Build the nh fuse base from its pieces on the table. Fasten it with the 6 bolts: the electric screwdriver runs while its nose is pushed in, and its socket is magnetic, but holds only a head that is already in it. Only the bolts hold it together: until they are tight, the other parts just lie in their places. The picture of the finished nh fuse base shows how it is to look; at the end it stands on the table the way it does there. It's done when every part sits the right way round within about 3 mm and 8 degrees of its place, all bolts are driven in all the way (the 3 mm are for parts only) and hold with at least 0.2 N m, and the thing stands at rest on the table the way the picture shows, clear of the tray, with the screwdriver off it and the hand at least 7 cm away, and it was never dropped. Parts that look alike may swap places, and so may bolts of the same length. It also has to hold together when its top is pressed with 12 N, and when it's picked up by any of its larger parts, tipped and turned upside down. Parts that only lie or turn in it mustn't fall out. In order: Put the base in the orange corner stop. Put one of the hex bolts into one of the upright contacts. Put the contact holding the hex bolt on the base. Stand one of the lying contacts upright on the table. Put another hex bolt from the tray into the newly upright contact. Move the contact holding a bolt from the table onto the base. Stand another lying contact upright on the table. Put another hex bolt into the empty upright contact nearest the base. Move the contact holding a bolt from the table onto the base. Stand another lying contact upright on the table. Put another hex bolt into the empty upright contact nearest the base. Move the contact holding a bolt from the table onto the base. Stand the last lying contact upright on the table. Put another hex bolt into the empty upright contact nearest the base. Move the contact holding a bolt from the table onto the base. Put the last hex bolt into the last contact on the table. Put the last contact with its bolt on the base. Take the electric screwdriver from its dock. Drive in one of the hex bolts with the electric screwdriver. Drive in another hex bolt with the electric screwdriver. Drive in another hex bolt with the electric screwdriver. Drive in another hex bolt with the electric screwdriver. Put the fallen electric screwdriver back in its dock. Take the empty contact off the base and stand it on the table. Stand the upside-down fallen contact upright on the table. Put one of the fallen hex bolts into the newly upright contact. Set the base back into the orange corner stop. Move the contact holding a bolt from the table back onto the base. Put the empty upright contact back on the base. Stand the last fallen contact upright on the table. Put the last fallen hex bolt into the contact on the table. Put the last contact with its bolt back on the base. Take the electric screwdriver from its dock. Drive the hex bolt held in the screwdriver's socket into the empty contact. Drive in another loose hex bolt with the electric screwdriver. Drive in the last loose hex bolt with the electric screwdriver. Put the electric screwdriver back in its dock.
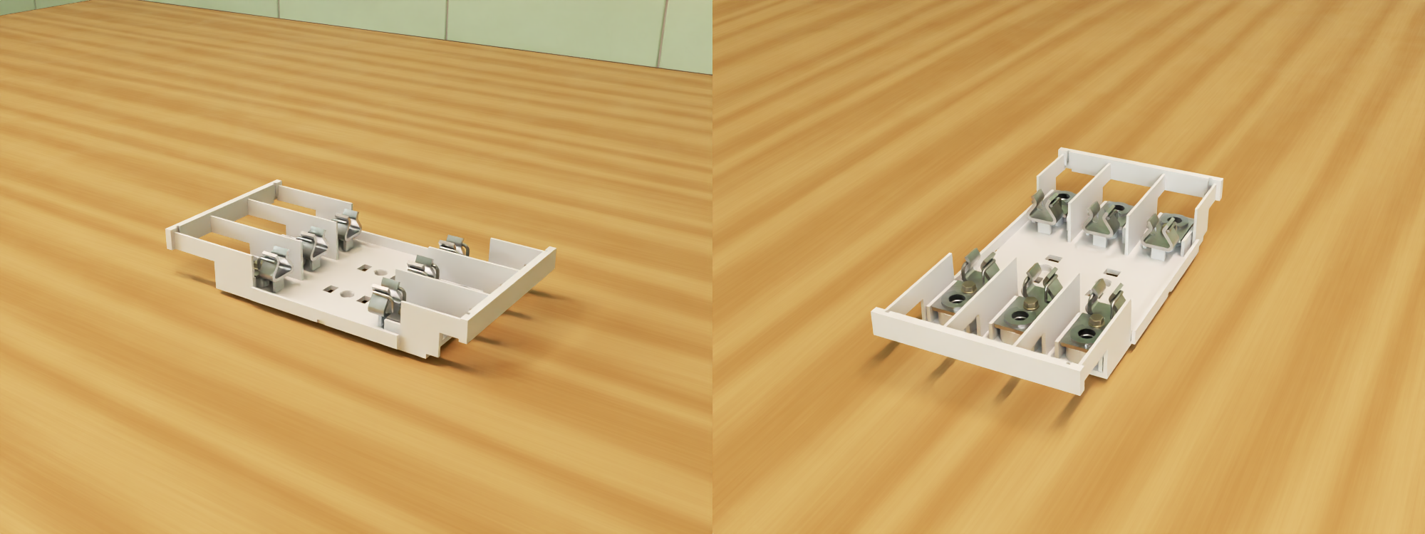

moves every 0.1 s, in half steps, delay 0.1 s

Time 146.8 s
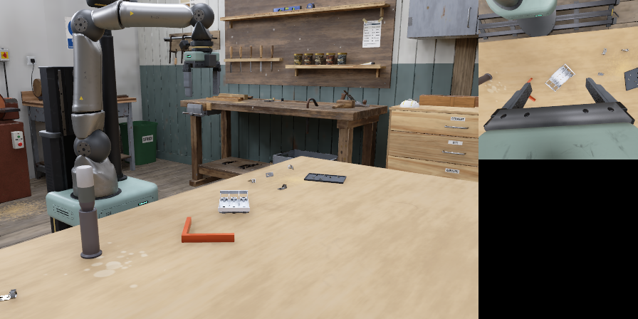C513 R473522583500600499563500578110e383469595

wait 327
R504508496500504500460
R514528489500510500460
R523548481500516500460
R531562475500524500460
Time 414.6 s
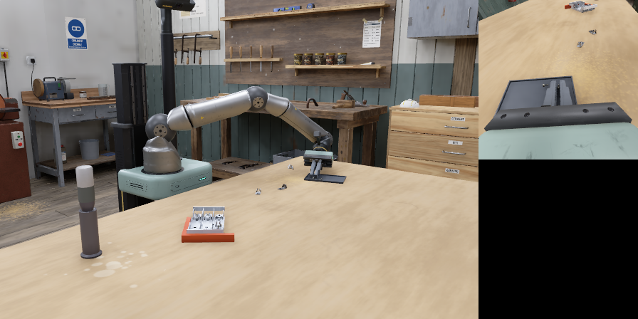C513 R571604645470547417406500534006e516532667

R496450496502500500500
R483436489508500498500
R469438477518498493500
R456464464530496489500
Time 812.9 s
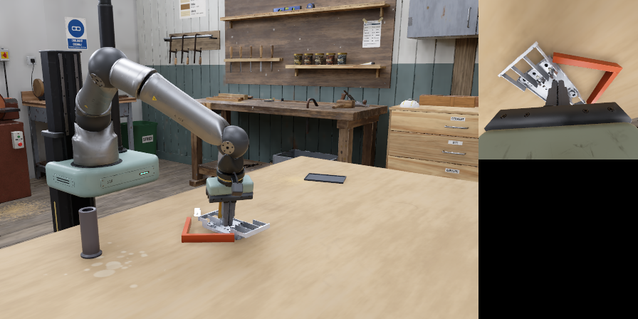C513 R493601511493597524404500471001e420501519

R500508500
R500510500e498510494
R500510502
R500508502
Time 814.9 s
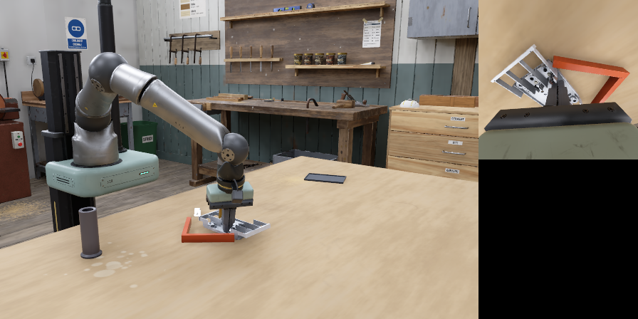C513 R493605511493597524404500471001e421504517

hold
hold
hold
hold
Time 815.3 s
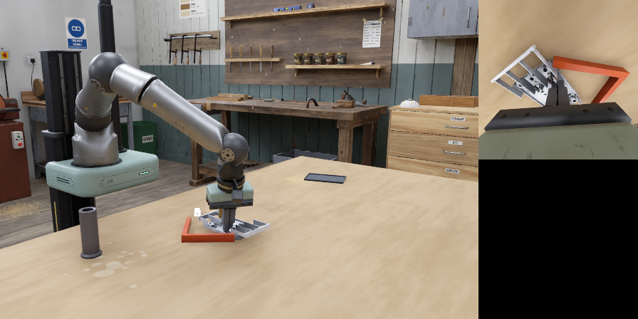C513 R493605511493597524404500471001e421504517

hold
R498506500500500500495
hold
hold
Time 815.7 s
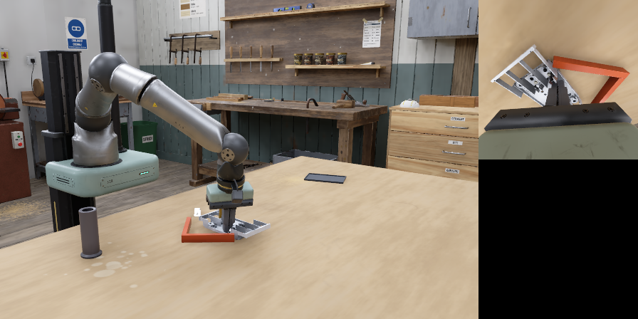C513 R493605511493597524404500471000e421504517

hold
hold
hold
hold
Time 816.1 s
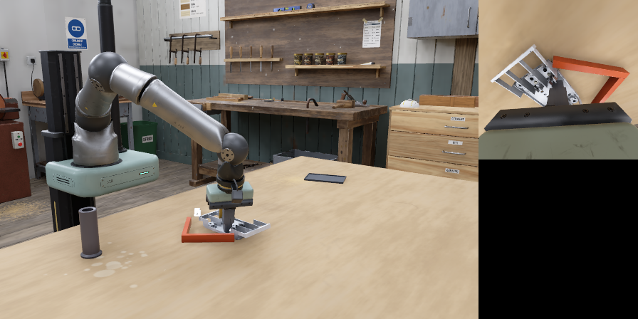C513 R493605511493597524404500471000e421504517

hold
hold
hold
hold
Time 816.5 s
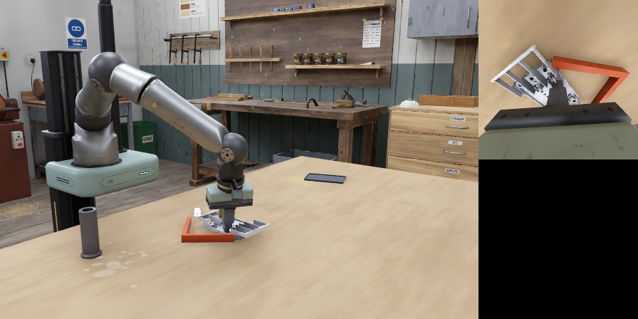C513 R493605511493597524404500471000e421504517

hold
hold
hold
hold
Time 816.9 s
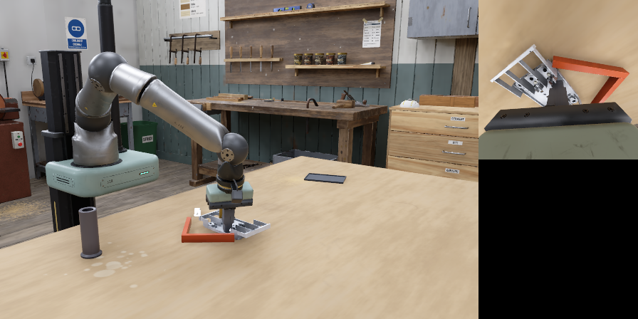C513 R492605511493597524404500471000e421504517

hold
hold
hold
hold
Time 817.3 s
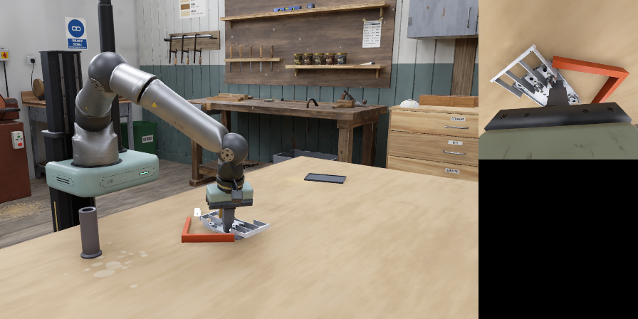C513 R492605511493597524404500471000e421504517

hold
hold
hold
hold
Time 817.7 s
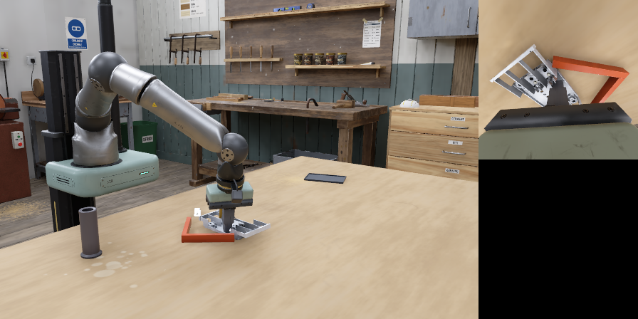C513 R492605511493597524404500471000e421504517

hold
hold
hold
hold
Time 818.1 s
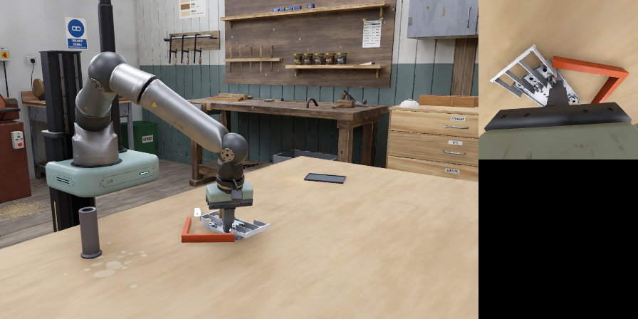C513 R492605511493597524404500471000e421504517

hold
hold
hold
hold
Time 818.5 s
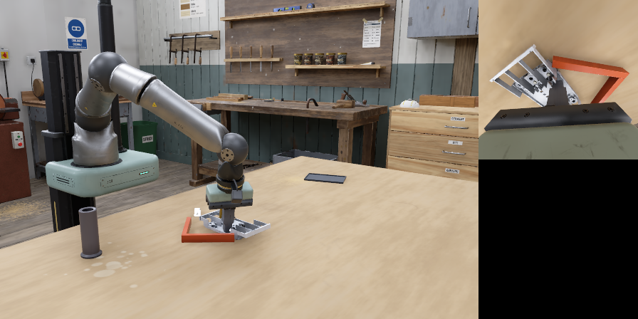C513 R492605511493597524404500471000e421504517

hold
hold
hold
R500508502498500500500
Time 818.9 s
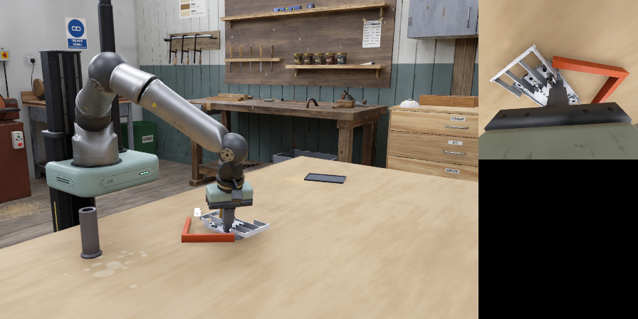C513 R492605511493597524404500471000e421504517

R500510502494500498500
R500512502492500498500
R500514500492500498500
R500514500492500498500
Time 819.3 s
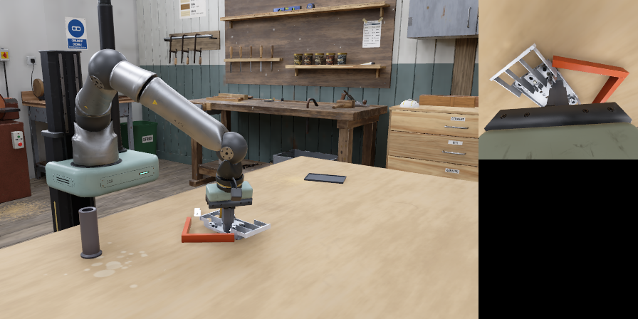C513 R492605511494598520404500471000e421502518

R500516500492500498500
R500518502492500498500
R500518502492500498500
R500518502494498498500
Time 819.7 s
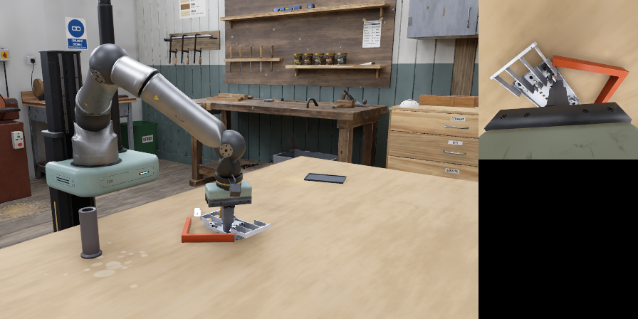C513 R492605511496599513404500471000e421498520

R502518502494500498500
R502518504492500498500
R500518504492500498500
R500518504492500496500
